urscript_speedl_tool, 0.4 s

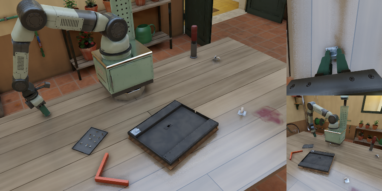R -579 848 1095, 18 97 17, 69 0 -72, 17. Camera 869, -5 58 81, 100 9 0

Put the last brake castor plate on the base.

speedl(in_tool([0.007, 0.021, -0.045, 0.01, 0.00, -0.04]), a=5)
rq_move(255)
